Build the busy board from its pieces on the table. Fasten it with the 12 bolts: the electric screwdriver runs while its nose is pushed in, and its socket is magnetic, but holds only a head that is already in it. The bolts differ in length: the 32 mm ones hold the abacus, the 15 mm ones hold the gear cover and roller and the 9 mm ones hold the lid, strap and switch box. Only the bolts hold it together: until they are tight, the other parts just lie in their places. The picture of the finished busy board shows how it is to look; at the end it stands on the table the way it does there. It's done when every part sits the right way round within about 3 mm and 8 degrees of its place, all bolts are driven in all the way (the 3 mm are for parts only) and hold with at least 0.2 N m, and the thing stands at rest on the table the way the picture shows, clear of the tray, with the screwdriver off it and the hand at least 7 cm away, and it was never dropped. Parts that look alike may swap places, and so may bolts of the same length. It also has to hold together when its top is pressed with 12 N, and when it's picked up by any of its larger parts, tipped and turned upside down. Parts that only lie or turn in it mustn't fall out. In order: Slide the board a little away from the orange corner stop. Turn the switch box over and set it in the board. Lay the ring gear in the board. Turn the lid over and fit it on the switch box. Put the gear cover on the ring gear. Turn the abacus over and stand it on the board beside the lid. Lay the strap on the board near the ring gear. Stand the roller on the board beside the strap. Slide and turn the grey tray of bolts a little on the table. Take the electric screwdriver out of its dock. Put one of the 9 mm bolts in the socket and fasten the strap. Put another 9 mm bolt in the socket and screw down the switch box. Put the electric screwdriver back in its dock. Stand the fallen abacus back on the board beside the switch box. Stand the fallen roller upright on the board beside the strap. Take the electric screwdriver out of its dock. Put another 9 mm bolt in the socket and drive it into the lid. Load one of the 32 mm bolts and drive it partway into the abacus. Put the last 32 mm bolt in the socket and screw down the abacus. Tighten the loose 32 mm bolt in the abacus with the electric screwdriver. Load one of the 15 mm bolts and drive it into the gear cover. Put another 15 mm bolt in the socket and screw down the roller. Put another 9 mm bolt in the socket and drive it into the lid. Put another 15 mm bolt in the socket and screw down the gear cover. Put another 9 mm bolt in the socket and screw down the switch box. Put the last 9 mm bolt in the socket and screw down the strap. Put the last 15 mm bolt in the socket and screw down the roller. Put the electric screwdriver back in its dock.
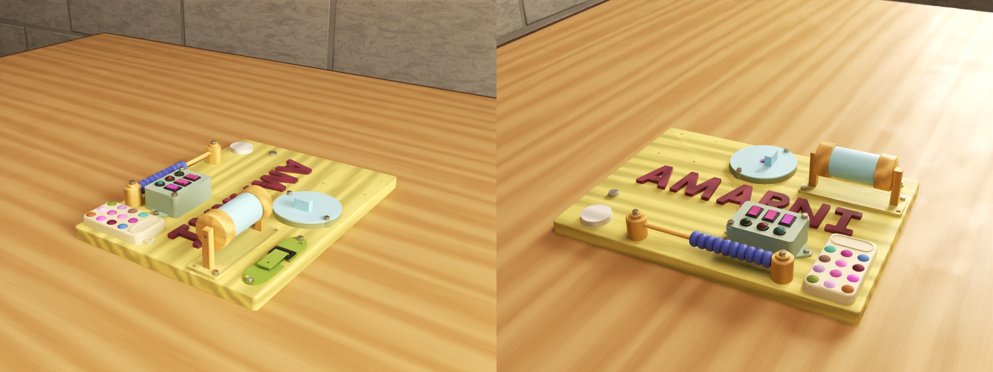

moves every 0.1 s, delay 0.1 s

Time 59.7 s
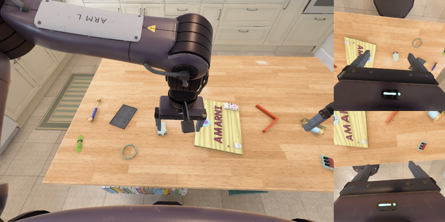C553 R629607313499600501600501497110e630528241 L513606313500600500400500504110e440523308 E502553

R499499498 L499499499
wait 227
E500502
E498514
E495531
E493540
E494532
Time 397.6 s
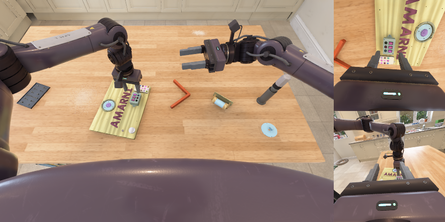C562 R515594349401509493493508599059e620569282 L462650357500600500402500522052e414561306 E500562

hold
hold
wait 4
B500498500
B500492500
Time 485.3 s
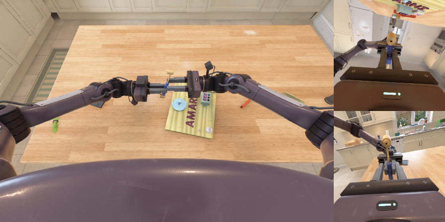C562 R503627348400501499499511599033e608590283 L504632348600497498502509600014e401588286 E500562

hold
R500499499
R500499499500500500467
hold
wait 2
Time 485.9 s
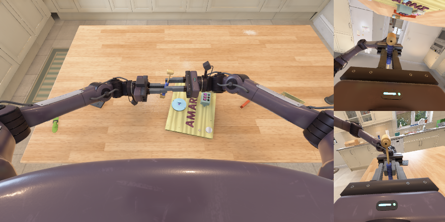C562 R502627348400501499499511599033e607590283 L504632348600497498502509600014e401588286 E500562

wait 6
R500499499
hold
hold
hold
hold
L500499499500500500515
hold
hold
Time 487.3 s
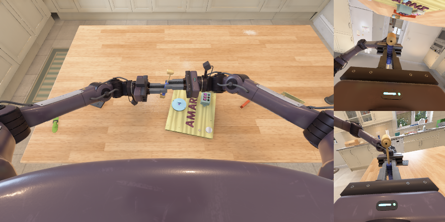C562 R502627348400501499499511599014e607590283 L504632348600497499502509600014e401588286 E500562

hold
hold
hold
L499499499
L497499499
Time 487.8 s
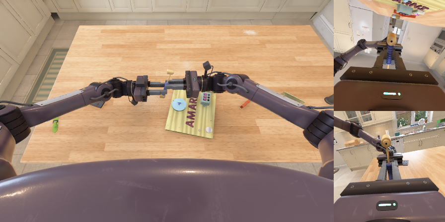C562 R502627348400501499499511599014e607590283 L504632348600497499502509600029e401588286 E500562

L493500499
L486500499
L480499499
L476499500
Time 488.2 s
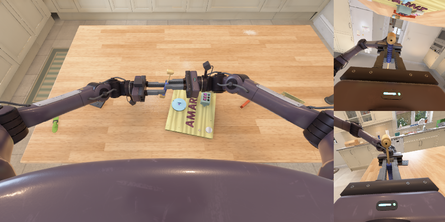C562 R502627348400501499499511599014e607590283 L501632348600497499502509600029e400587285 E500562

L478500500
L483500500
L490500499
L495500499
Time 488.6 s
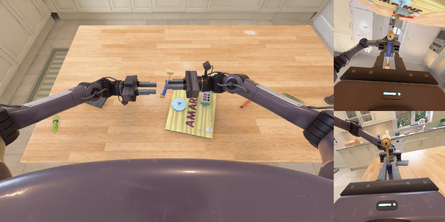C562 R502627348400501499499511599014e607590283 L492633348600497499502509600029e397585283 E500562

hold
hold
hold
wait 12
R503501499503501498500
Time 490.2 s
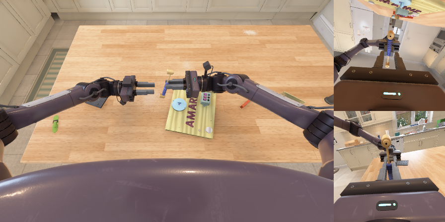C562 R502627348400501499499511599014e607590283 L490633348600497499502509600029e397585282 E500562

R506504499506501495500
R513508498511501490500e511483502
R519511498517501484500
R525514498522500479500
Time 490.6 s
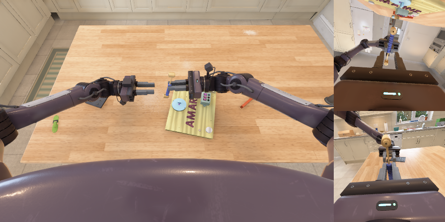C562 R506630348401513501501498600014e610586283 L490633348600497499502509600029e397585282 E500562

R528517497524499476500
R530519497524497475500
R531520497523494474500
R531519498522492473500 L500499499
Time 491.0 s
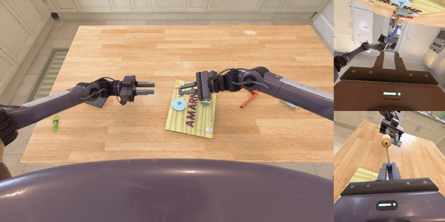C562 R518638348411545509491463593014e618575281 L490633348600497499502509600029e397585283 E500562

R530518498521491473500
R530517497520489473500
R531516496518487472500
R532516496516486471500
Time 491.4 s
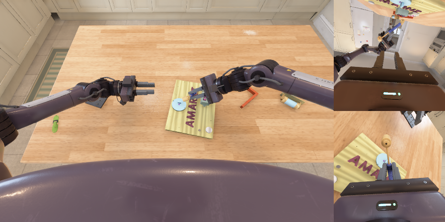C562 R532646348434573516459446574014e622567280 L490633348600497499502509600029e397585283 E500562

R532516496514485471500
R532516496511484471500
R532515497509483471500
R532515497507482471500
